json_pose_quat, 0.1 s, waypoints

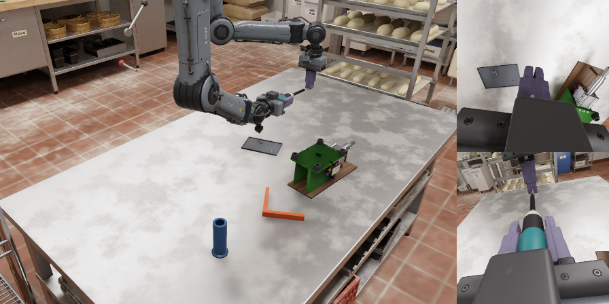R 357 138 1006, 67 74 -10, 74 -67 0, 34. L 482 273 998, 1 0 -100, 74 -67 0, 2. Base. Camera 51 -1184 1616, 6 84 -53, 100 -7 1
{"right": {"position": [0.357, 0.138, 1.006], "rotation": [0.272, -0.679, -0.299, -0.612], "gripper": 0.034}, "left": {"position": [0.482, 0.273, 0.998], "rotation": [0.001, 0.915, 0.403, 0.003], "gripper": 0.002}, "base": [0.000, 0.000, 0.000]}

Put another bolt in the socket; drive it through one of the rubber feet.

{"right": {"position": [0.361, 0.142, 1.005], "rotation": [0.272, -0.681, -0.299, -0.611], "gripper": 0.025}, "left": {"position": [0.481, 0.272, 0.997], "rotation": [0.001, 0.916, 0.401, 0.003], "gripper": 0.000}, "base": [0.000, 0.000, 0.001]}
